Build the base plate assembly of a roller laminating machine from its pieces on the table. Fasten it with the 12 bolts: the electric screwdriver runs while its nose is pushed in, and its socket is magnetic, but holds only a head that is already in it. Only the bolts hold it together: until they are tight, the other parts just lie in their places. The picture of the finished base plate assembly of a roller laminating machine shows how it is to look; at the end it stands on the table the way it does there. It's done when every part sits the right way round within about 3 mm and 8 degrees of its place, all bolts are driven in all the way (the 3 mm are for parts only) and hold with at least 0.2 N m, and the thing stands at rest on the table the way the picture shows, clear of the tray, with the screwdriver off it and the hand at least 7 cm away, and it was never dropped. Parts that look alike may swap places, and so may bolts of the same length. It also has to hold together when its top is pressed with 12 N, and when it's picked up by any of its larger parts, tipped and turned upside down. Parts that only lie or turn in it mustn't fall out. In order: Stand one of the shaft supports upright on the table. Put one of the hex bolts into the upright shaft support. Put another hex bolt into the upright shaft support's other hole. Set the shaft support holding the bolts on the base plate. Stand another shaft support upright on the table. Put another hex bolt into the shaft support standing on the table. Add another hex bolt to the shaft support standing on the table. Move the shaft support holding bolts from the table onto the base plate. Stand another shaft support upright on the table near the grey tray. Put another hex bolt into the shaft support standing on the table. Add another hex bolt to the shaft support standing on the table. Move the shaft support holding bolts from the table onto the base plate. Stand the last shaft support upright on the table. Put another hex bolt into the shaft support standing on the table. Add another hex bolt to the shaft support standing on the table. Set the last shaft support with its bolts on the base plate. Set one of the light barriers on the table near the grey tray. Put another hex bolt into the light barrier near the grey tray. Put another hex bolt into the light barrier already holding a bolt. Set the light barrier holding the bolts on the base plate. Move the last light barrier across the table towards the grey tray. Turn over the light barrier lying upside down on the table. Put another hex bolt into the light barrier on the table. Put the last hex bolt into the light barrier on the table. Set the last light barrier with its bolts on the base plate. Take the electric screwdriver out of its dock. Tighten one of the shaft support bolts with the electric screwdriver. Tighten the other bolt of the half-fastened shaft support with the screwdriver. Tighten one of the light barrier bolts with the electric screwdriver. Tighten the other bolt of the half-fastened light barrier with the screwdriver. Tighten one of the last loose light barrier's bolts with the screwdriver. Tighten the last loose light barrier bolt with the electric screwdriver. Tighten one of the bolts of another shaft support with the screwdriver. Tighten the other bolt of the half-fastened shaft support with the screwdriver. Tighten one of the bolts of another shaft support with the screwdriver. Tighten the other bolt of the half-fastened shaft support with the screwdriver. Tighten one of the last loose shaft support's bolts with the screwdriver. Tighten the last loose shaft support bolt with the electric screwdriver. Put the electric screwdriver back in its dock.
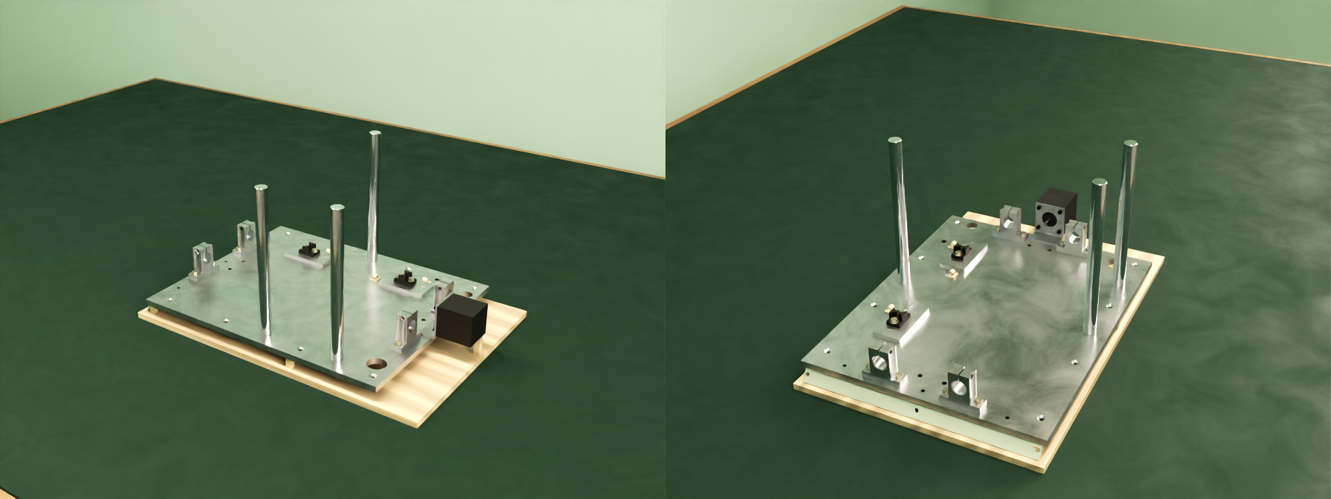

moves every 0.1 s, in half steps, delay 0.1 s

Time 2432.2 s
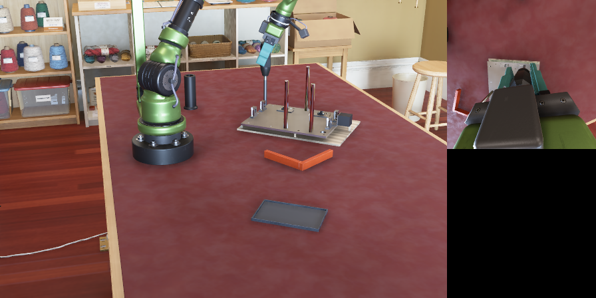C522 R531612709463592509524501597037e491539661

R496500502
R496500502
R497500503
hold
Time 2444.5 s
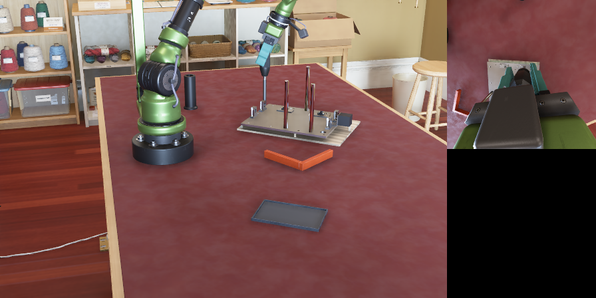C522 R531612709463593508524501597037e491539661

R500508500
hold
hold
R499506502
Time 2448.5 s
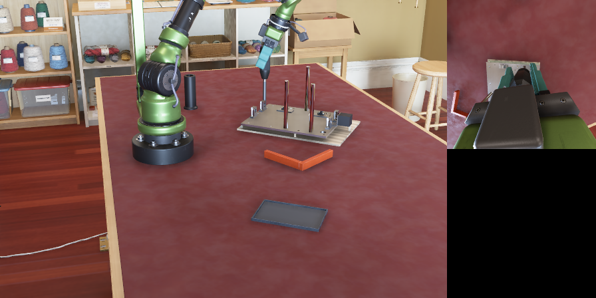C522 R531615709463592508524501597037e491539662

hold
hold
hold
R500508500
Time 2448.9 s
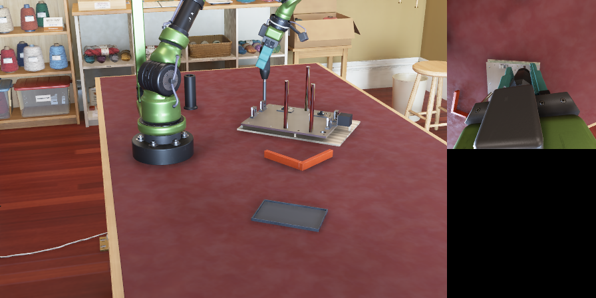C522 R531615709463592508524501597037e491539662

hold
R500508500
hold
hold
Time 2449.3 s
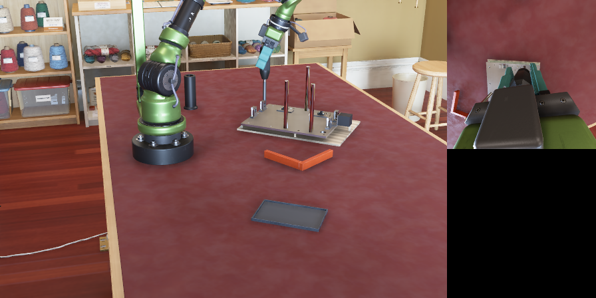C522 R531615709463592508524501597037e491539662

hold
R500508500e488504518
hold
hold
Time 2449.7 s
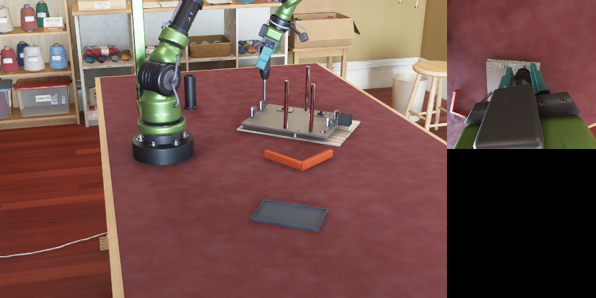C522 R531615709463592508524501597037e490540664

hold
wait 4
R500508500
hold
hold
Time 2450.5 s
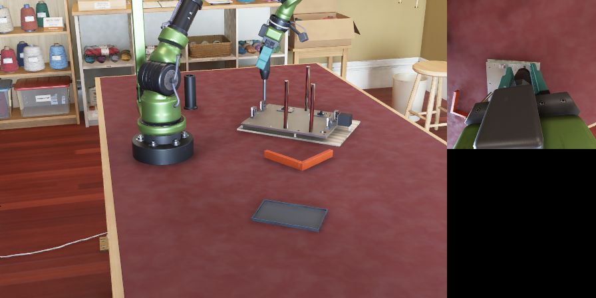C522 R531615709463592508524501597037e489540664

hold
R500510500
hold
R500508500
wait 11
R500504500
R499498502
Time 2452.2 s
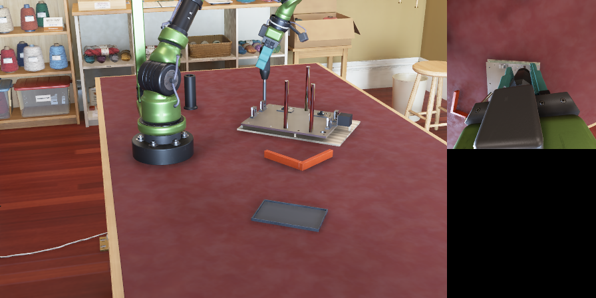C522 R531615709463592508524501597037e489540664

R500488500
R498478499
R500464500
R497452503500498500500
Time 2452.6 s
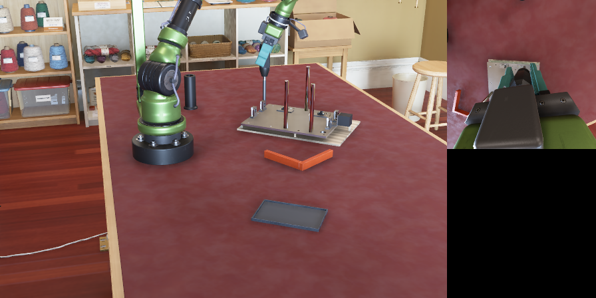C522 R531609709463593508524501597037e489539663

R485448509500496500500
R469446513500494500500
R449446518500492500500
R433448525500488500500
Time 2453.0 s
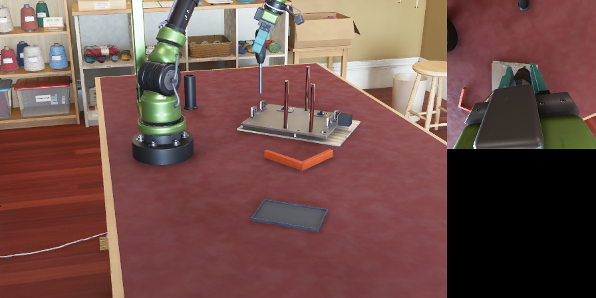C522 R524599712463593507520501598037e485536661

R419452530502486501500
R411456533500484503500
R408462534499484502500
R407468535500484500500
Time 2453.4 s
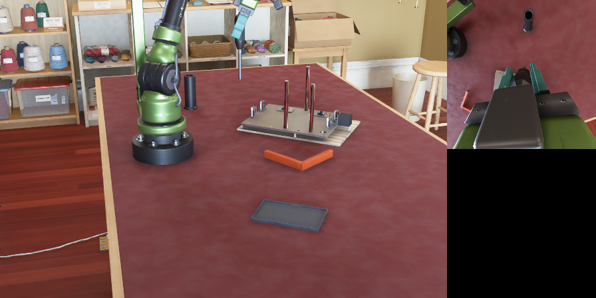C522 R506590719462592503509501600037e477532658

R404474535502484501500
R403478537502484501500
R403484537500484500500e486498501
R407490535500484500500
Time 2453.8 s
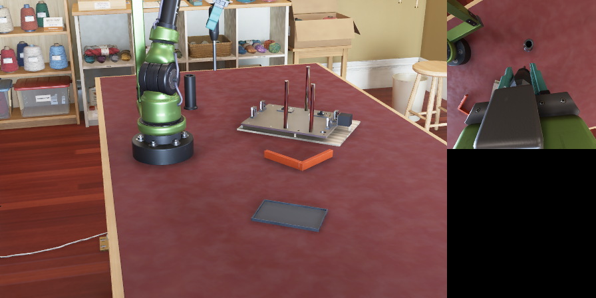C522 R485586726462592499497500600037e472531658

R418498528500486500500e498502506
R429506524500488503500
R453516516502492501500
R471522510500494500500
